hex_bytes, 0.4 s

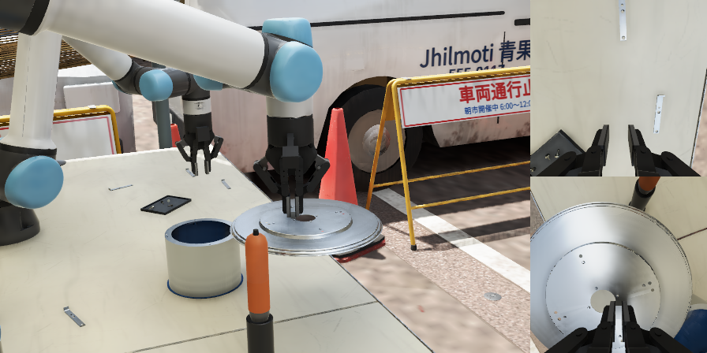R 33 360 1007, 0 100 -1, -100 1 4, 7. L -194 489 1684, 0 100 1, 94 0 35, 25. Camera 557, -1 30 95, 100 4 0

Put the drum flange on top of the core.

4F4B947FA803810843FFF7FE801800800800801B65
